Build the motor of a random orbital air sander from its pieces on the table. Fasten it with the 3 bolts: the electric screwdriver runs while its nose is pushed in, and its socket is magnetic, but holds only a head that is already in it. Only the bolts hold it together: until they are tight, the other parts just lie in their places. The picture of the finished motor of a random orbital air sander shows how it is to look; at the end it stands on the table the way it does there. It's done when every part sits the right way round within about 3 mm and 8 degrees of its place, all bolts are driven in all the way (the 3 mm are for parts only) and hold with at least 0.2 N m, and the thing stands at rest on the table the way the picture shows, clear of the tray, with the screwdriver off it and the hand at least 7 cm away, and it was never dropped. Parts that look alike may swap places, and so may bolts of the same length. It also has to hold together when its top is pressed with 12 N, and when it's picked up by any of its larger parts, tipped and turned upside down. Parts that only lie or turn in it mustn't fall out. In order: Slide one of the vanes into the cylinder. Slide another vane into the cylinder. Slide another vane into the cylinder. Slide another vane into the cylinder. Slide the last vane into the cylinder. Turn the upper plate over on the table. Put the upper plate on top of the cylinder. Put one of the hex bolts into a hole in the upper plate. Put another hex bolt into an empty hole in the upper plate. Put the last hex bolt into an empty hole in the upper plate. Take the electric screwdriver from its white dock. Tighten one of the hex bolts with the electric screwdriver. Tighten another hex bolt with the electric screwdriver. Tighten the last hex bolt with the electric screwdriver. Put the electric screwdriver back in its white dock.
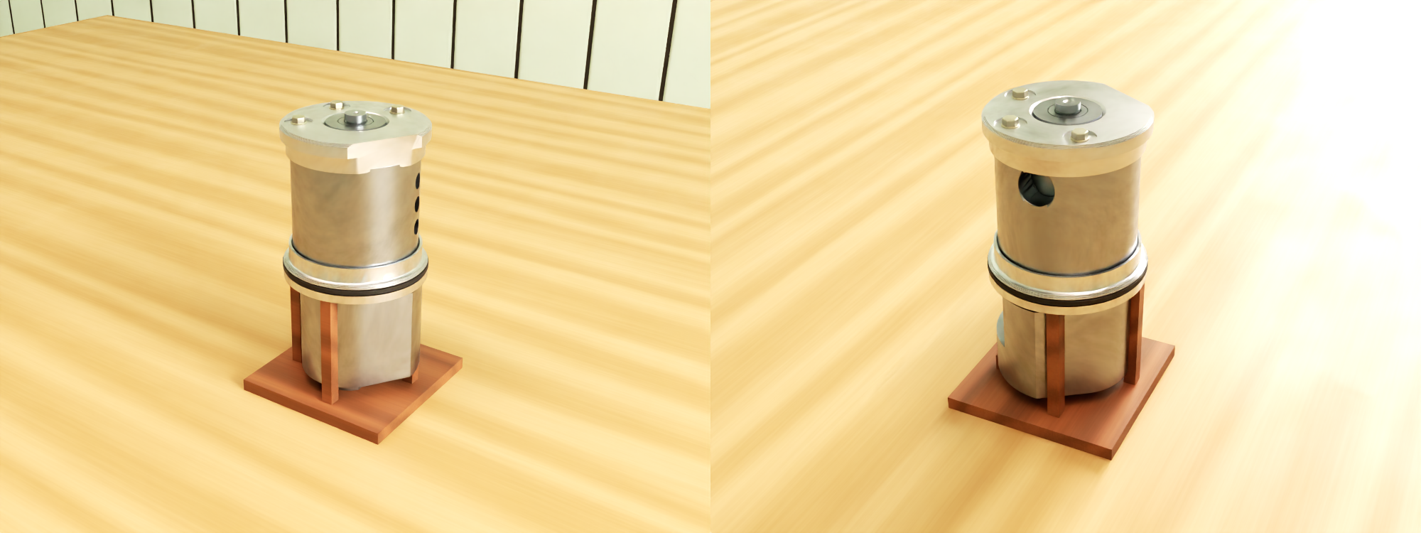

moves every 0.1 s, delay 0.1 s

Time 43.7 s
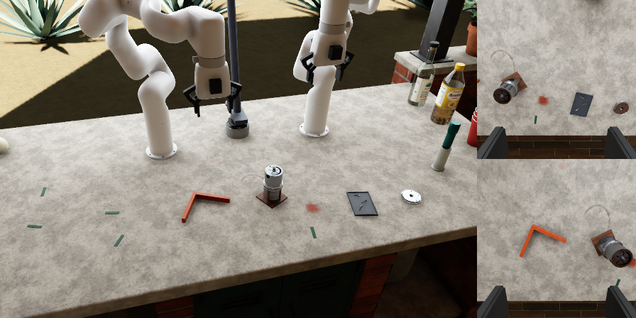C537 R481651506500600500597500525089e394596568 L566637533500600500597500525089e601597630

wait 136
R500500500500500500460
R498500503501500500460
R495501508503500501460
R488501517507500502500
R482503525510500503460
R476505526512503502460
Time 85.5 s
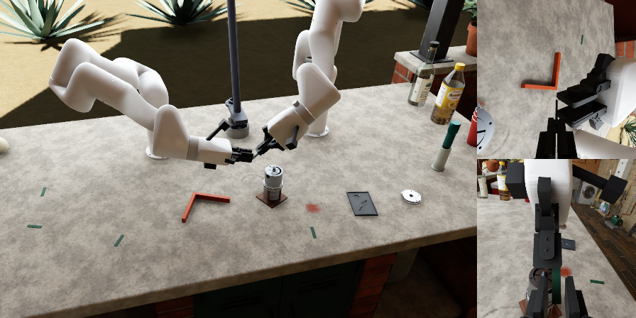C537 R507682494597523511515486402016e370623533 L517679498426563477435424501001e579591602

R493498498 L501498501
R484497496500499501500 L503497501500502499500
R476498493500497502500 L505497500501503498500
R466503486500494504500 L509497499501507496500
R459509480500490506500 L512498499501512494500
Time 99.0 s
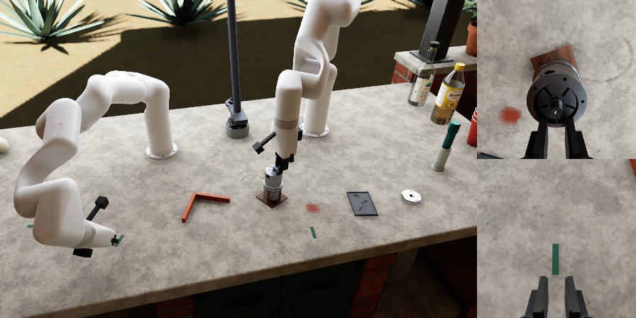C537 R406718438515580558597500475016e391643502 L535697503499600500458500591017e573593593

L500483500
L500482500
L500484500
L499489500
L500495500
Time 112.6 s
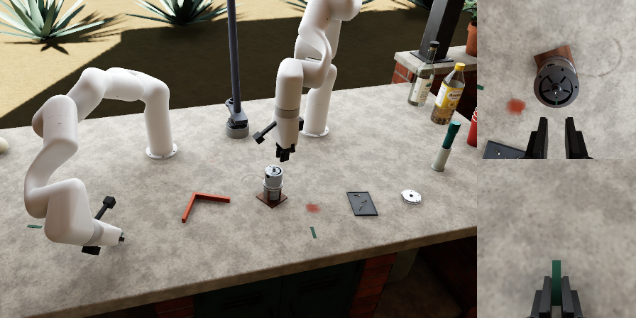C537 R407725446516580558597500474008e385638507 L535688503500600500458500591017e575592596

R507487504501502500500 L497496500503494501500
R515482509503504500500 L496495500505489501500
R526480515506507499500 L495493499507484502500
R536479518508509498500e503489504 L493493500509481503500
R539482522510511498500 L493492500510479504500
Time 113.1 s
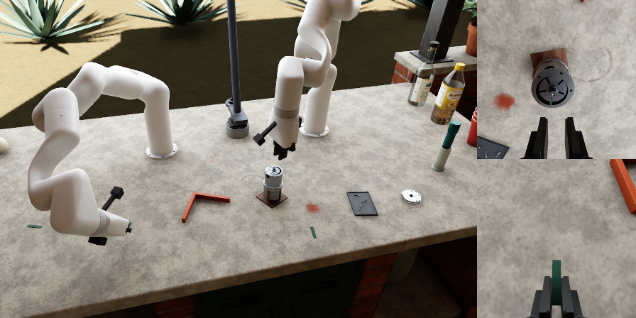C537 R417716451522575562594501466008e385633510 L533685503495599509439490578017e573593592

R542482523510512497500 L493492501510478505500
R541484524511513497500e497490508 L493492500509478506500
R541484523510513496500 L494492500508479507500
R543484523510513495500 L494491501508479508500
R542485523510514495500e495489512 L495490502508479508500
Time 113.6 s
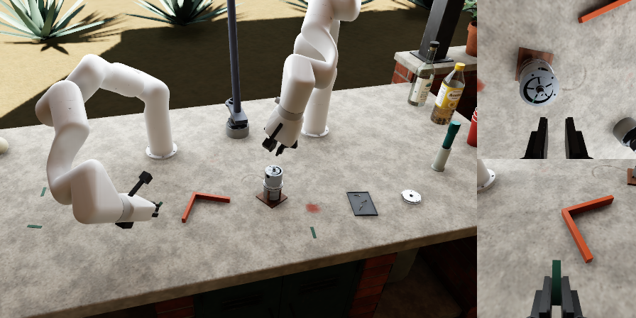C537 R437708462537564568586505449008e385629513 L529681503481596519418473550017e573594589

R544484524510513495500 L494491503507479509500
R543483524509513495500 L494492503506479509500
R540484523509514494500e493488516 L495492503505479510500
R540485522508514493500 L495492503504479510500
R540486522508514493500e495489516 L496492503503479510500
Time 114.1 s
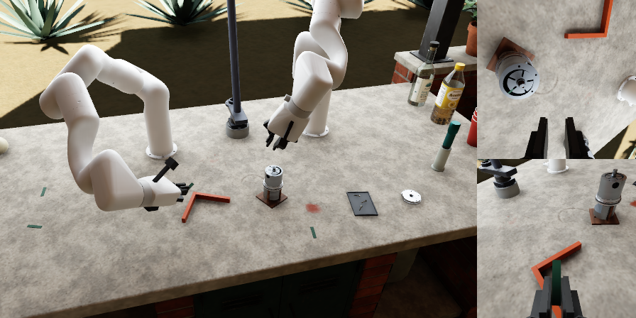C537 R459699475558548566572508431008e382623519 L526677505458589518411456512017e576593593

R539487522508514493500 L494492504502480511500
R540486524508514493500 L495491504501479511500
R540486525507514492500e494490518 L494491504501480511500e515498525
R540485526507514492500 L492493505500481510500
R540485527506514492500 L492496504499482509500
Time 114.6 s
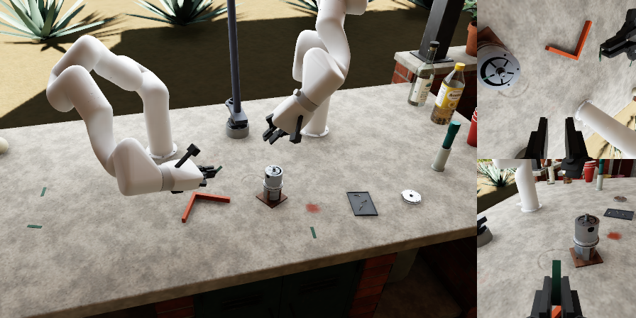C537 R480692487577531556555511417008e379618527 L523672507438579501423440479017e581591604

R540485526506515492500 L490500504498485508500
R541485525505514492500e490502510 L490503502498489506500
R537486520504512493500 L491505501499494503500
R532488516503509494500 L493505500
R523492509502507496500 L497505500500499500500
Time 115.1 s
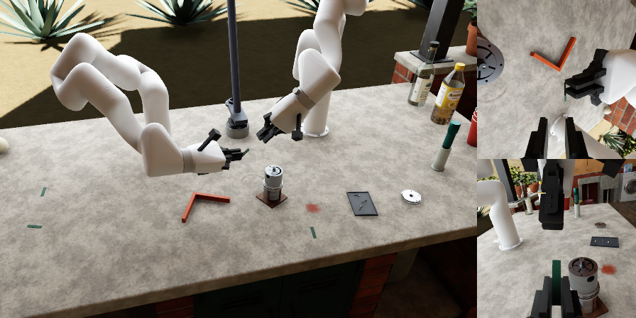C537 R501684500591514539537514408008e374619531 L519673508432572486435432466017e585591610

R514495505
R508497502
hold
hold
hold
